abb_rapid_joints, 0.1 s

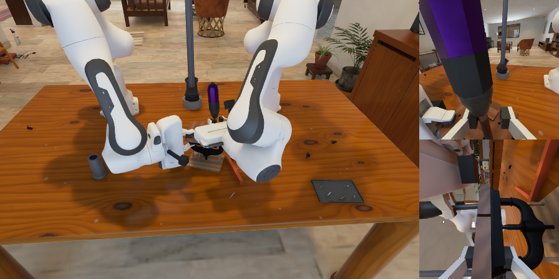R joints 1 37 18 124 79 82 -68, 445 -9 133, -40 92 0, 0 0 -100, 34. L joints 7 40 11 99 42 115 27, 446 80 202, -92 -38 -5, -37 92 -8, 28. Camera 1118 3 669, -78 6 -63, 7 100 1
T_ROB_R: MoveAbsJ [1.3,36.7,18.0,124.4,79.4,82.4,-68.4], vmax, fine, tool0;
T_ROB_R: g_MoveTo 33.6;
T_ROB_L: MoveAbsJ [7.0,40.5,11.1,99.2,41.5,115.1,26.9], vmax, fine, tool0;
T_ROB_L: g_MoveTo 28.2;

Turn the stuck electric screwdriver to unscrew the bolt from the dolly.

T_ROB_R: MoveAbsJ [1.2,36.7,17.9,124.4,79.3,82.3,-68.4], vmax, fine, tool0;
T_ROB_R: g_MoveTo 0.0;
